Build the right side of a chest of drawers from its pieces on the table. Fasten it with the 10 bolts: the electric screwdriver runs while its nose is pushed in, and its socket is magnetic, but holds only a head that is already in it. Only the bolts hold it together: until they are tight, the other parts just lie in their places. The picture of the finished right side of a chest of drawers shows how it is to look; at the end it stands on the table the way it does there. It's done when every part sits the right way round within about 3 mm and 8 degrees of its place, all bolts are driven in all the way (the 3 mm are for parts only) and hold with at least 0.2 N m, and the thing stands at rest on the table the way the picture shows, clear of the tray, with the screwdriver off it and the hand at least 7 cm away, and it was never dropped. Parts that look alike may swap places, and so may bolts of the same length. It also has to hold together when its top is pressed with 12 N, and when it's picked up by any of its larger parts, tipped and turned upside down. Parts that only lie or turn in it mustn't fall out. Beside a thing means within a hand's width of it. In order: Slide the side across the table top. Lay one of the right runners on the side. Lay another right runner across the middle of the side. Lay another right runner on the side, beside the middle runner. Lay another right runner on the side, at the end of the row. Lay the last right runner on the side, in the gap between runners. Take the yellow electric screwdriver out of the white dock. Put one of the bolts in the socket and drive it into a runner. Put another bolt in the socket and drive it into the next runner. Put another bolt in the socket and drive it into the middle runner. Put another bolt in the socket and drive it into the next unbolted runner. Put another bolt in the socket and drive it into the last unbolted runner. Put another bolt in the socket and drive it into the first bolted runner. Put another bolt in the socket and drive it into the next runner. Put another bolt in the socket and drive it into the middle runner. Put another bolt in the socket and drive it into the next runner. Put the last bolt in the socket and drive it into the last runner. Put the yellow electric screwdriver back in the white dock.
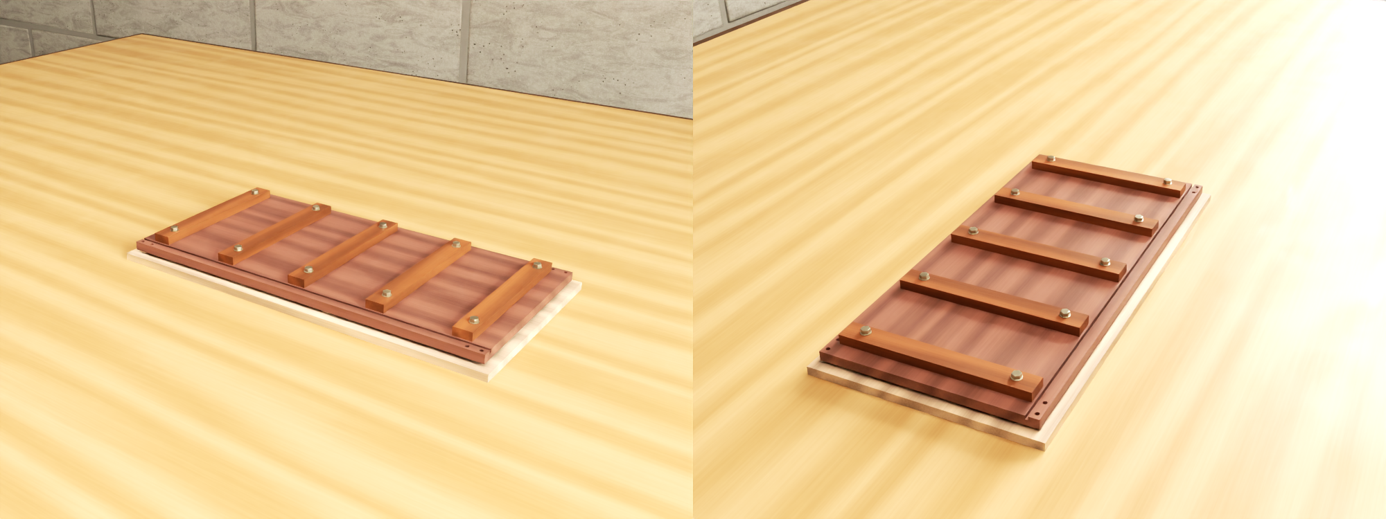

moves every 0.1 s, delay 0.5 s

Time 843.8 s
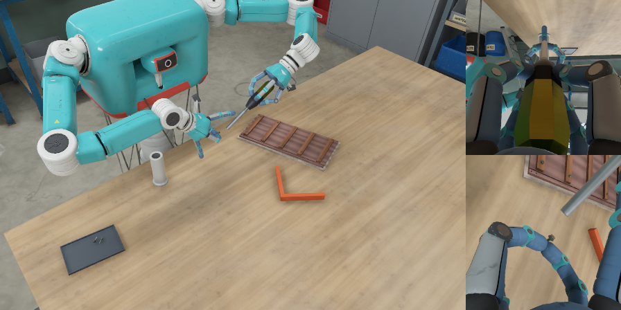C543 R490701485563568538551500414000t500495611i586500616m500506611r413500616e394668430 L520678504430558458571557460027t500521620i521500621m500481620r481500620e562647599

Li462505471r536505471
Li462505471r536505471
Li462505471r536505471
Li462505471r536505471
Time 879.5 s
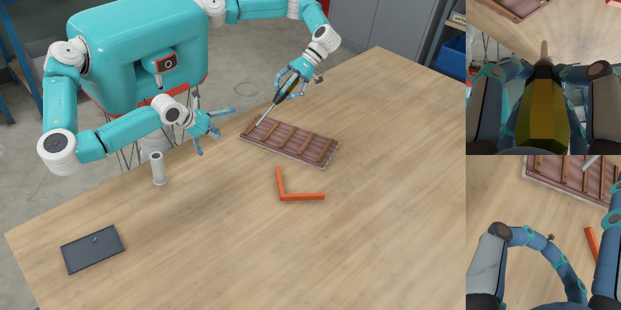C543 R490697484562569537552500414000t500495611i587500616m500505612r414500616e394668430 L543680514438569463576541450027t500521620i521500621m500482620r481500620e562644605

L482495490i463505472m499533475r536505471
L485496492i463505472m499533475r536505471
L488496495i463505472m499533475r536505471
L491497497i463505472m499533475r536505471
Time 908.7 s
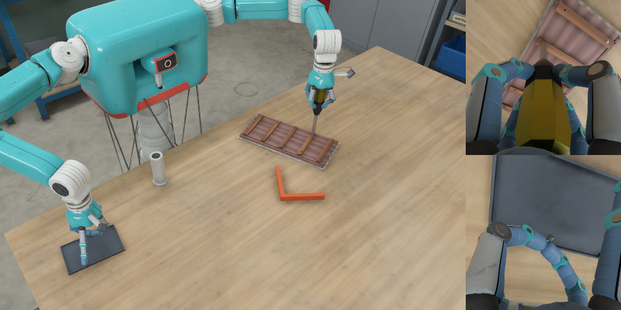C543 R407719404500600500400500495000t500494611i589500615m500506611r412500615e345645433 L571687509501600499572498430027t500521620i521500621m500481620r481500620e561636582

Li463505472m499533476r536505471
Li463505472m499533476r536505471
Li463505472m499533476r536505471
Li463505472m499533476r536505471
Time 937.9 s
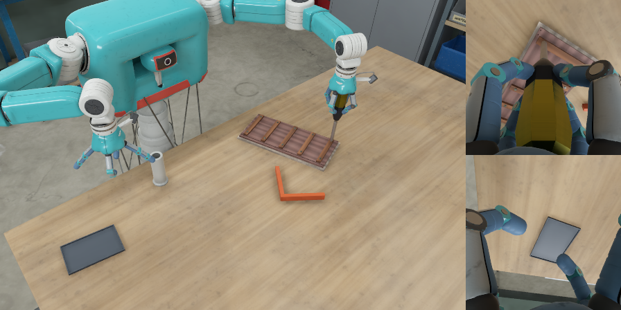C543 R425680429500600500512500401046t500470611i596500609m500529611r404500609e354633430 L586686501501600499571499430027t500522620i521500621m500482620r481500620e558636568

L500504501i463503473m499534475r536503473
L500505501i463503473m499533475r536503473
Li463503473m499533475r536503473
Li463503473m499533475r536503473
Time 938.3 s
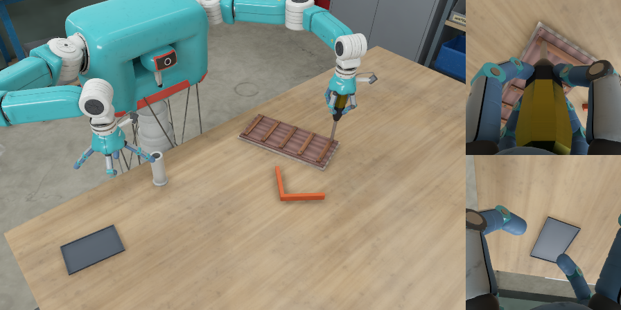C543 R425680429500600500512500401046t500470611i596500609m500529611r404500609e354633430 L585686501501600499571499430027t500522620i521500621m500482620r481500620e558636568

Li463503473m499533475r536503473
Li463503473m499533475r536503473
Li463503473m499533475r536503473
Li463503473m499533475r536503473
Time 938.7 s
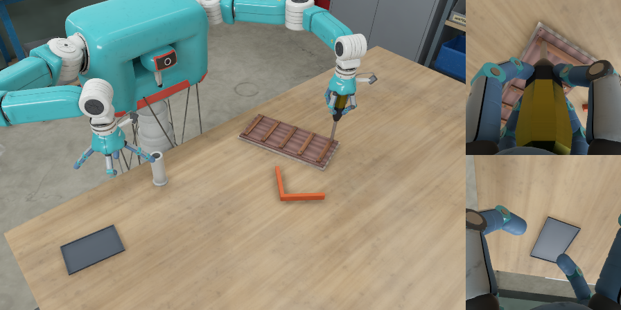C543 R425680429500600500512500401046t500470611i596500609m500529611r404500609e354633430 L585686501501600499571499430027t500522620i521500621m500482620r481500620e558637568

Lt500476485i463503473m499533475r536503473
L500505501i463503473m499533475r536503473
Li463503472m499533475r536503472
Li463503472m499533475r536503472
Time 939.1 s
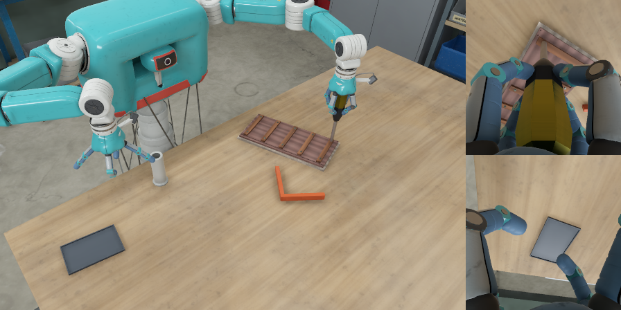C543 R425680429500600500512500401046t500470611i596500609m500529611r404500609e354633430 L585687501501600499571499430027t500522620i521500621m500482620r481500620e558637568

Li463503472m499533475r536503472
L499505501i463503472m499533475r536503472
Li463503472m499533475r536503472
L500505502i463503472m499533475r536503472
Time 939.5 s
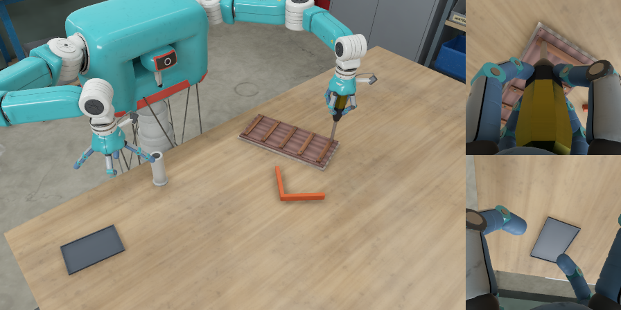C543 R425680429500600500512500401046t500470611i596500609m500529611r404500609e354633430 L586687501501600499571499430027t500522620i521500621m500482620r481500620e558637568

Li463503473m499533475r536503472
Li463503473m499533475r536503472
Li463503473m499533476r536503473
Li463503473m499533476r536503473
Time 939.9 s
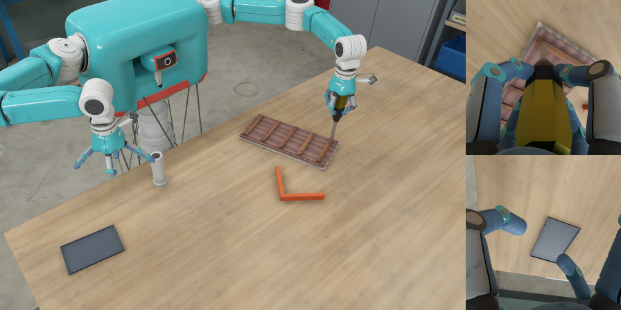C543 R425680429500600500512500401046t500470611i596500609m500529611r404500609e354633430 L585687501501600499571499430027t500522620i521500621m500482620r481500620e558637568

Li463504473m499533476r536503473
Li463504473m499533476r536503473
Li463504473m499533476r536503473
Li463504473m499533476r536503473
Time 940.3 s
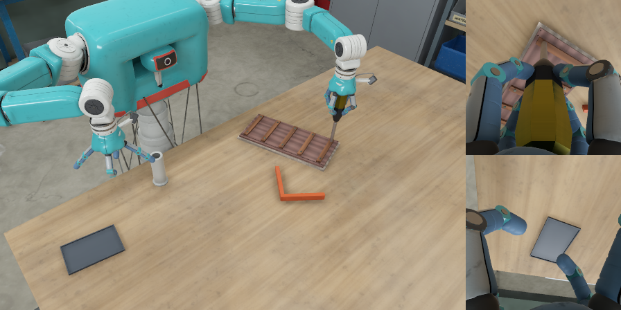C543 R425680429500600500512500401046t500470611i596500609m500529611r404500609e354633430 L585687501501600499572499430027t500522620i521500621m500482620r481500620e558637568

Lt500475485i463504473m499533476r536503473
Li463504473m499533476r536503472
Li463504473m499533476r536504472
Li463504473m499533476r536504472
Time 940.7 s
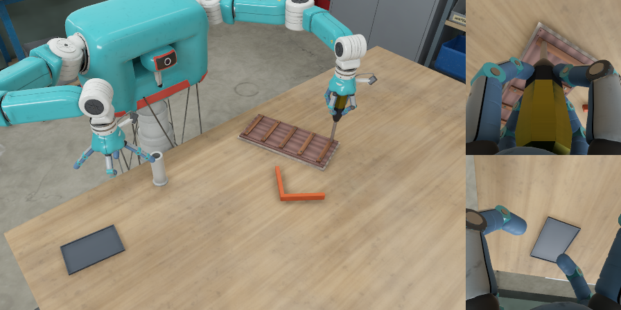C543 R425680429500600500512500401046t500470611i596500609m500529611r404500609e354633430 L585687501501600499571499430027t500522620i521500621m500482620r481500620e558637568

Li463504473m499533476r536504472
Li463504473m499533476r536504473
Li463504473m499533476r536504472
Li463504473m499533476r536504472
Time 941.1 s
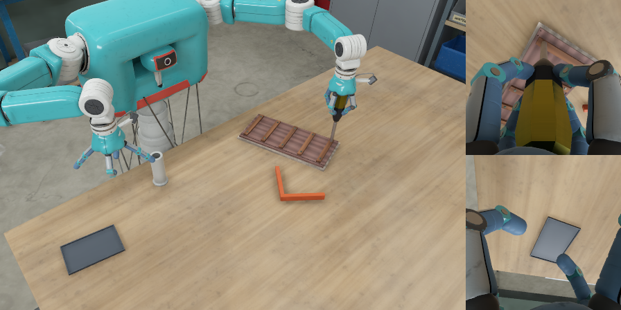C543 R425680429500600500512500401046t500470611i596500609m500529611r404500609e354633430 L585687501501600499571499430027t500522620i521500621m500482620r481500620e558637568

Li463504473m499533476r536504472
Li463504473m499533476r536504472
Li463504473m499533476r536504472
Li463504473m499533476r536504472
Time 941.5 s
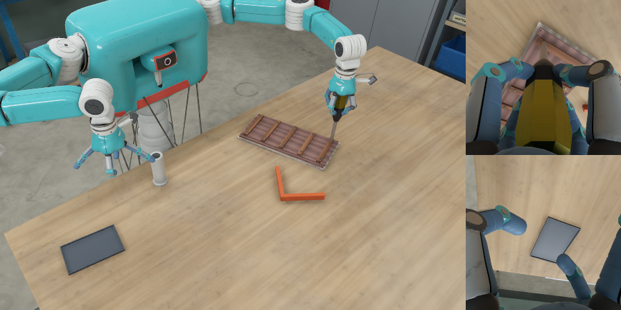C543 R425680429500600500512500401046t500470611i596500609m500529611r404500609e354633430 L585687501501600499571499430027t500522620i521500621m500482620r481500620e558637568

Li463504473m499533476r536504472
Lt500475484i463504473m499533476r536504472
Li463504473m499533476r536504472
Li463504473m499533476r536504472
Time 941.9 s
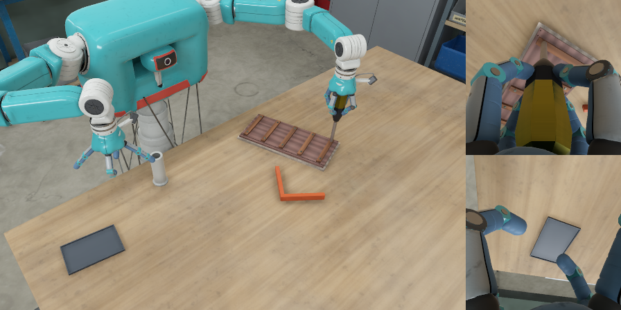C543 R425680429500600500512500401046t500470611i596500609m500529611r404500609e354633430 L585687501501600499571499430027t500522620i521500621m500482620r481500620e558637568

Li463504473m499533476r536504472
Li463504473m499532476r536504472
Li463504473m499532476r536504472
Li463504473m499532477r536504472
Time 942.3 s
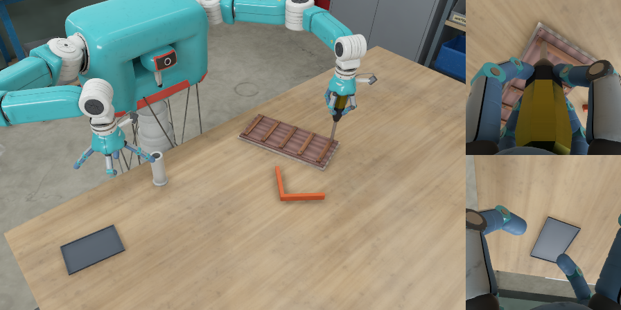C543 R425680429500600500512500401046t500470611i596500609m500529611r404500609e354633430 L585687501501600499571499430027t500522620i521500621m500482620r481500620e558637568

Li463504473m499532477r536504472
Li463504473m499532477r536504472
Li463504473m499532477r536504472
Li463504473m499532477r536504472
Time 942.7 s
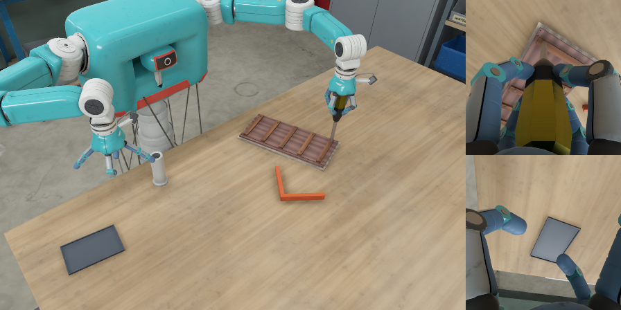C543 R425680429500600500512500401046t500470611i596500609m500529611r404500609e354633430 L585687501501600499571499430027t500522620i521500621m500482620r481500620e558637568

Li463504473m499532477r536504472
Li463504473m499532477r536504472
Li463504473m499532477r536504472
L500505501i463504473m499532477r536504472
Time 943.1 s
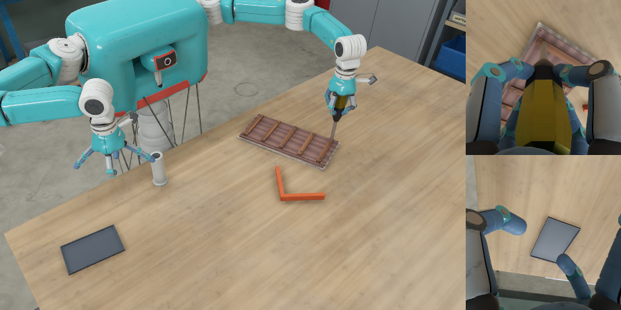C543 R425680429500600500512500401046t500470611i596500609m500529611r404500609e354633430 L585687501501600499571499430027t500522620i521500621m500482620r481500620e558637568

R501497500 Li463504473m499532477r536504472
R501495501 Li463504473m499532477r536504472
R502494502 L500505500i463504473m499532477r536504472
R502494502 L499504500i463504473m499532477r536504472
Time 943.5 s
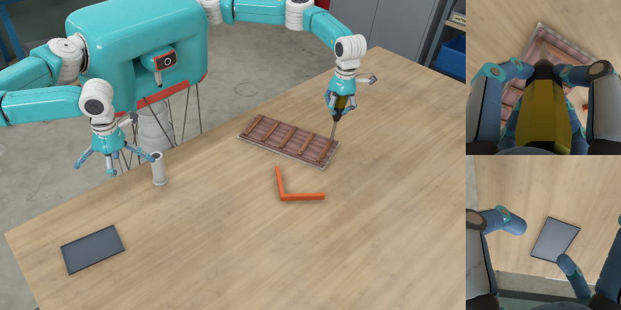C543 R425680429500600500512500401046t500470611i596500609m500529611r404500609e354633430 L585687501501600499571499430027t500522620i521500621m500482620r481500620e558637568

R502493501 L500502500501500501500i463504473m499532477r536504472
R501492501 L501501501500500502500i463504473m499532477r536504472
R501491502 L502499503498500503500i463504473m499532477r536504472
R502491502 L504500506496500504500i463504473m499532477r536504472
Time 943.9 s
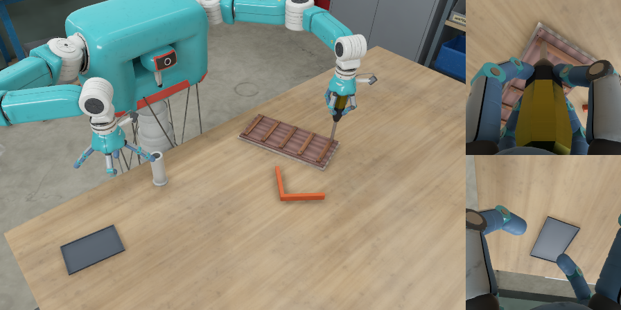C543 R426679429500600500512500401046t500470611i596500609m500529611r404500609e354633430 L586687501501600499571499430027t500522620i521500621m500482620r481500620e558637568

R502492502 L507501509494500506500i463504473m499532477r536504472
R502493502 L509502512492500507500i463504473m499532477r536504472
R501492502 L509503513490500508500i463504473m499532477r536504472
R501491502 L509505513490500508500i463504474r536504472
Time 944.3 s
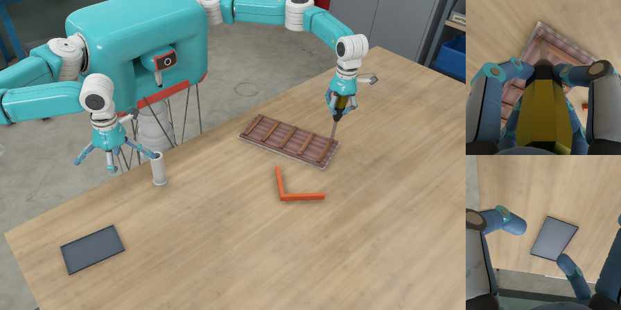C543 R426677430500600500512500401046t500470611i596500609m500529611r404500609e355632430 L586686500499600499571500430027t500522620i521500621m500482620r481500620e557637567

R501491502 L510506513490500508500i463504474m499532478r536504472
R502492502 L510506512490500508500i463504473m499532478r536504472
R502493502 L509505512491500508500i463504473m499532478r536504472
R502492502 L508503511491500508500i463504473m499532477r536504472
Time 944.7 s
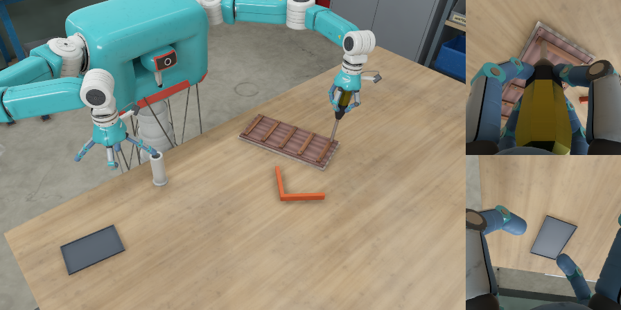C543 R427674430500600500512500401046t500470611i596500609m500529611r404500609e356631429 L589686504491599489571499430027t500522620i521500621m500482620r481500620e559638572

R501492501 L507501511491500508500i463504473m499532477r536504472
R501492502 L505495509492500506500t500474483i463504473m499532477r536504472
R500491502 L503486506494500504500i463504473m499532477r536504472
R500491502 L497477504499500501500i463504473m499532477r536504472
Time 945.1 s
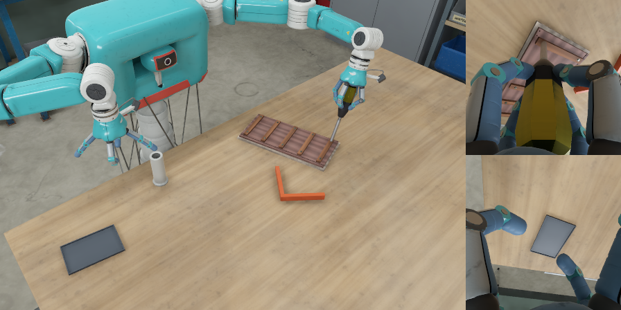C543 R428671431500600500512500401046t500470611i596500609m500529611r404500609e357630429 L593688509479595475572497430027t500522620i521500621m500482620r481500620e561641580

R500492503 L489473502504500497500i463504473m499532477r536504472
R501492503 L477472499509500492500i463504473m499532477r536504472
R501492502 L467471496513500488500i463504473m499532477r536504472
R500492502 L462471497517500486500i463504473m499532477r536504472
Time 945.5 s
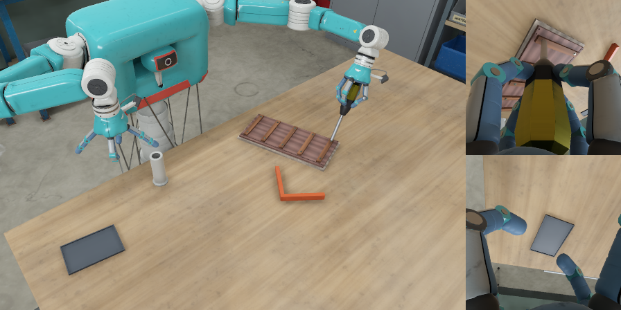C543 R429669432500600500512500401046t500470611i596500609m500529611r404500609e358630429 L596688512470588464572496431027t500522620i521500621m500482620r482500620e562644584

R499492502 L460473499518500486500i463504473m499532477r536504472
R500492502 L459476504516500487500i463504473m499532477r536504472
R501492503 L458479510512500490500i463505473m499532477r536504472
R501492504 L460482518508500494500i463505473m499532477r536504472
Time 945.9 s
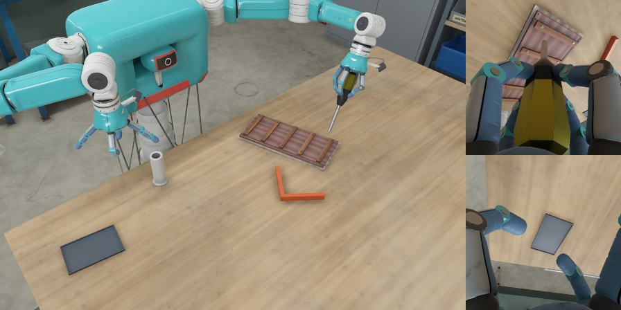C543 R429665432500600500512500401046t500470611i596500609m500529611r404500609e359629429 L589677512476593472572497430027t500522620i521500621m500482620r482500620e562639587

R501493503 L462486525i463505473m499532477r536504472
R501493502 L462487529501500500500i463505473m499532477r536504472
R500492503 L463486530i463505473m499532477r536504472
R500493502 L465487528i463505473m499532477r536504472
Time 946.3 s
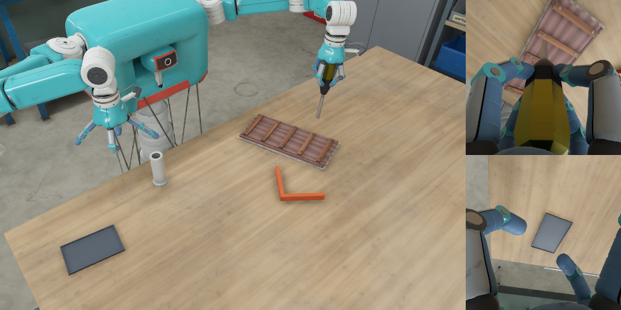C543 R430663433500600500512500401046t500470611i596500609m500529611r404500609e360628429 L573667513496600495571499430027t500522620i521500621m500482620r482500620e561629586

R500494502 L470488524i463505473m499532477r536504472
R500495501 L478491517i463505473m499532477r536504472
R500496501 L486493510i463505473m499532477r536504472
Li463505473m499532477r536504472
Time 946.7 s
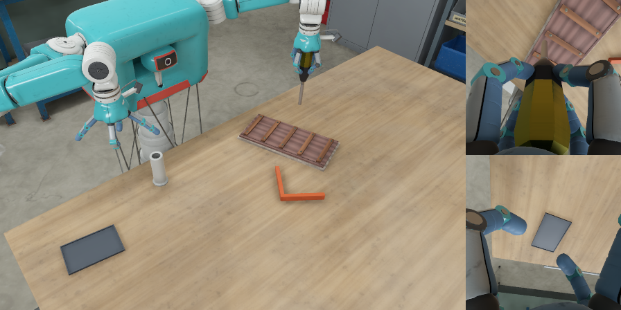C543 R430660434500600500512500401046t500470611i596500609m500529611r404500609e361627429 L557662524501600500571499430027t500522620i521500621m500482620r482500620e560625593

L498497501i463505473m499532477r536504472
Li463505473m499532477r536504472
Li463505473r536504472
Li463505473r536504472
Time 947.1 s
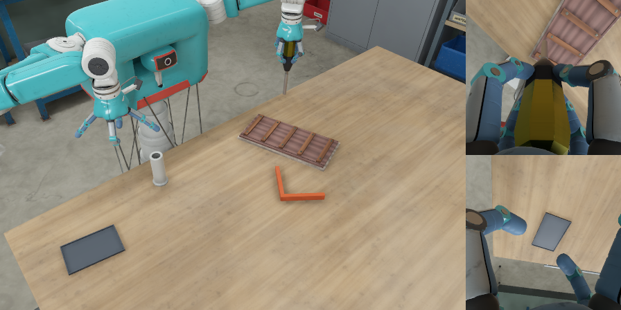C543 R431658434500600500512500401046t500470611i596500609m500529611r404500609e362626429 L546659533500600500571500430027t500522620i521500621m500482620r482500620e559622602

Li463505473r536504472
Li463505473r536504472
Li463505473r536504472
Li463505473r536504472
L499497501i463505473r536504472
Li463505473r536504472
Li463505473r536505472
Li463505473r536505472
Li463505473r536505472
Li463505473r536505472
Li463505473r536505472
Li463505473r536505472
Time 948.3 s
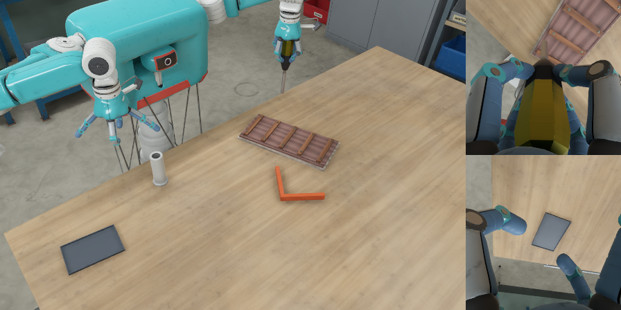C543 R431658434500600500512500401046t500470611i596500609m500529611r404500609e362626429 L545659533500600500571500430027t500522620i521500621m500482620r482500620e559622602

Li463505473m499532478r536505472
Li463505473r536505472
Li463505473r536505472
Li463505473r536505472
Li463505473r536505472
Li463505473r536505472
Li463505473r536505472
Li463505473r536505472
Li463505473r536505472
Li463505473m500532477r536505472
Li463505473r536505472
Li463505473r536505472
Li463505473r536505472
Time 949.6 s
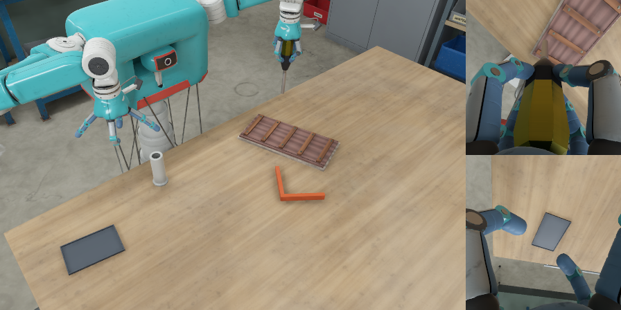C543 R431658434500600500512500401046t500470611i596500609m500529611r404500609e362626429 L545659533500600500571500430027t500522620i521500621m500482620r482500620e559622602

Li463505473r536505472
Li463505473r536505472
Li463505473r536505472
Li463505473r536505472
Li463505473r536505472
Li463505473r536505472
Li463505473r536505472
Li463505473r536505472
Li463505473r536505472
Li463505473r536505472
Li463505473r536505472
Li463505473r536505472
Li463505473r536505472
Li463505473r536505472
Li463505473r536505472
Li463505473r536505472
Li463505473r536505472
Li463505473r536505472
Li463505473r536505472
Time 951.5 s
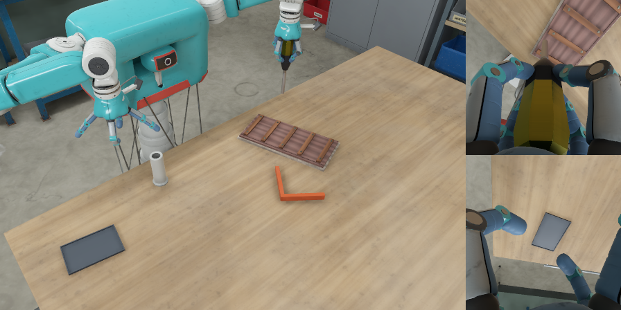C543 R431658434500600500512500401046t500470611i596500609m500529611r404500609e362626429 L545659533500600500571500430027t500522620i521500621m500482620r482500620e559622602

Li463505473r536505472
Li463505473r536505472
Li463505473r536505472
Li463505473r536505472
Li463505473r536505472
Li463505473r536505472
Li463505473r536505472
Li463505473r536505472
Li463505473r536505472
Li463505473r536505472
Li463505473r536505472
Li463505473r536505472
Li463505473r536505472
Li463505473r536505472
Li463505473r536505472
Li463505473r536505472
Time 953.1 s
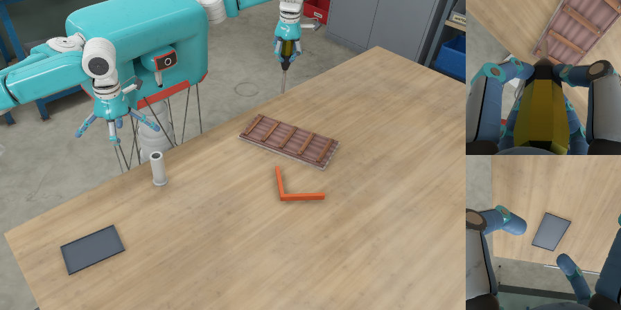C543 R431658434500600500512500401046t500470611i596500609m500529611r404500609e362626429 L545659533500600500571500430027t500522620i521500621m500482620r482500620e559622602

Li463505473r536505472
Li463505473r536505472
Li463505473r536505472
Li463505473r536505472
Li463505473r536505472
Li463505473r536505472
Li463505473r536505472
Li463505473r536505472
Li463505473r536505472 B499500498
R495498500500501500500 L498497497500501500500i463505473r536505472 B495500488
R486498500500503500500 L496497489500503500500i463505473r536505472 B489500471
R474498501500505499500 L492496479500505500500i463505473r536505472 B484500454
R469498502500506499500 L488496474500507499500i463505473r536505472 B479499442
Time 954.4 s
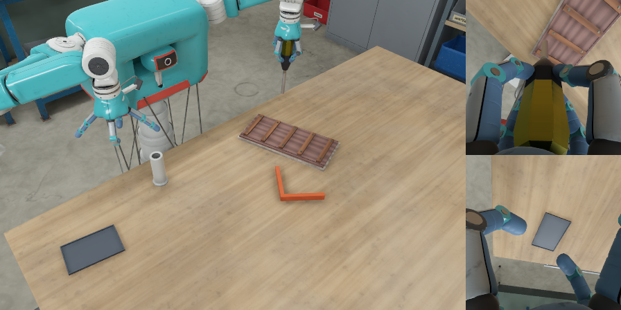C543 R431658434500600500512500401046t500470611i596500609m500529611r404500609e362626429 L545659533500600500571500430027t500522620i521500621m500482620r482500620e559622602

R471498501500507500500 L488498474500507499500i463505473r536505472 B476498432
R474498502500506500500 L488498477500505500500i463505473r536505472 B474497423
R476498503500504500500 L487497481500504500500i463505473r536505472 B474495418
R482499502500503500500 L489497487500503500500i463505473r536505472 B476494418
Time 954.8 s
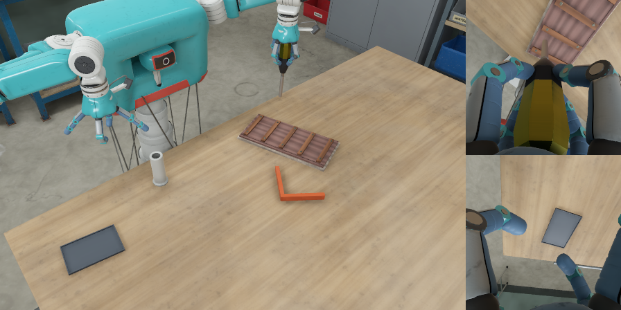C543 R419658437500600500504500400046t500470611i596500609m500529611r404500609e354626434 L541659526499600500566501425027t500522620i521500621m500482620r482500620e560622597

R490499501 L493498493i463505473r535505472 B481492422
R500499498e500496501 L499498501i463505473r535505472 B486491434
R512499494500497500500 L507498510500497500500i463505473r536505472 B492489454
R523498490500494500500 L515498519500494500500i463505473r536505472 B498488468
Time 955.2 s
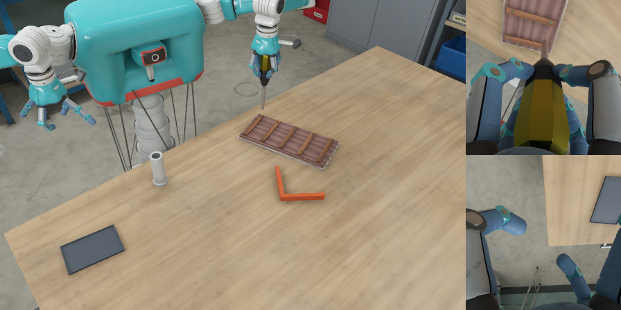C543 R385658450501600500481500402046t500470611i596500609m500529611r404500609e320624461 L524658508499600500546501411027t500522620i521500621m500482620r482500620e557623573

R523499489500494501500 L515499520500494500500i463505473r536505472 B501487470
R514499492500496501500 L509498512500496500500i463505473r535505472 B502486469
R505498498 L503496507i463505473r535505472 B502485471
R504497498499498499500 L502496507500498500500i463505473r535505472 B503484484
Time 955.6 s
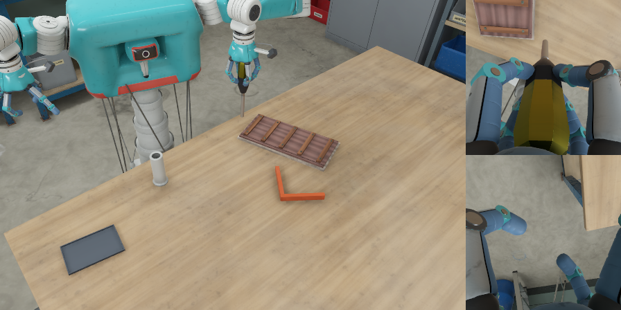C543 R363658463501600500465500406046t500470611i596500609m500529611r404500609e299622490 L509658499500600501531501405027t500522620i521500621m500482620r482500620e552623556

R510498494500497500500 L507498511500496500500i463505473r535505472
R514498493500496500500 L509498514500496500500i463505473r535505472
R512499495500496500500 L507497512500497500500i463505473r535505472
R507499498 L503497507i463505473r535505472
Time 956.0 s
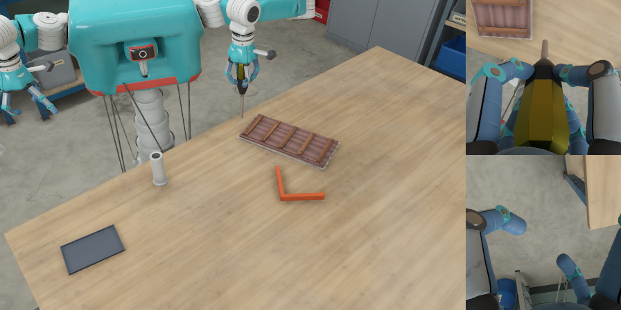C543 R361658465500600500464500407046t500470611i596500609m500529611r404500609e299624493 L508659498500600500530500405027t500522620i521500621m500482620r482500620e554622553

R503499499 L501498504500499500500i463505473r535505472
Li463505473r535505472
Li463505473r535505472
L500497501i463506473r535505472
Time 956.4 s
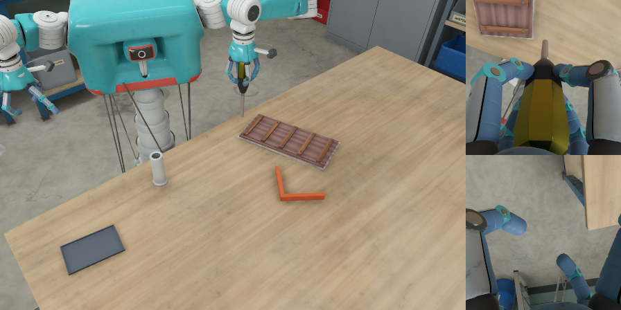C543 R363658463500600500466500406046t500470611i596500609m500529611r404500609e300625493 L509659500500600500532501405027t500522620i521500621m500482620r482500620e556622553

R500498500 Li463506473r535505472
R500499501 Li463506473r535505472 B500500500
Li463506473m500532476r535505472
L498497503i463506473r535505472
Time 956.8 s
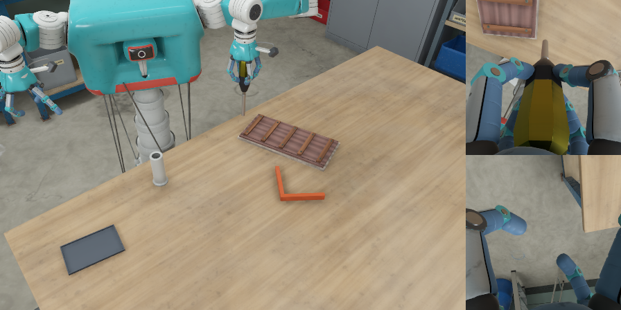C543 R365658462500600500468500405046t500470611i596500609m500529611r404500609e302625491 L510659502500600501534501406027t500522620i521500621m500482620r482500620e557622555

Li463506473r535505472
R500499499 Li463506473r535505472
Li463506473r535505472
Li463506473r535505472
